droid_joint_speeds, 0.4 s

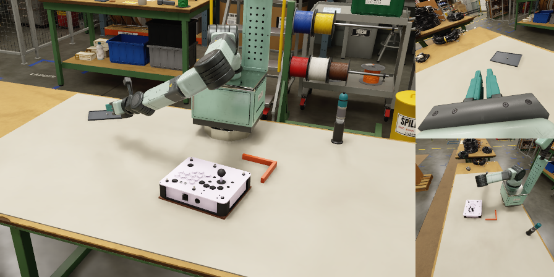R joints -19 86 -57 122 -34 13 -35, 230 -407 138, -39 -86 -33, -91 42 -2, 13. Camera 1645 509 829, -84 -31 -45, -34 94 0

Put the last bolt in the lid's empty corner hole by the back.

[0.48, 0.30, -0.12, -0.06, -0.02, -0.47, 0.05, 0.86]
